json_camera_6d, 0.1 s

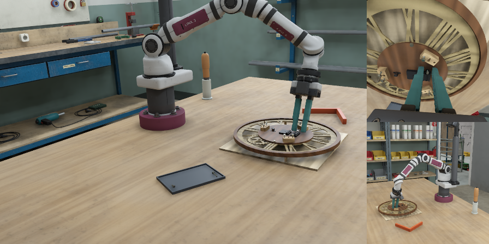R 348 17 1099, -17 99 1, 80 14 -59, 17. Camera 428, -6 -95 -31
{"arm": {"position": [0.348, 0.017, 1.099], "rotation": [0.582, 0.088, 0.808, 0.795, 0.144, -0.589], "gripper": 0.017}}

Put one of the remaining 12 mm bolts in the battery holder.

{"arm": {"position": [0.348, 0.017, 1.099], "rotation": [0.583, 0.084, 0.808, 0.795, 0.145, -0.589], "gripper": 0.021}}
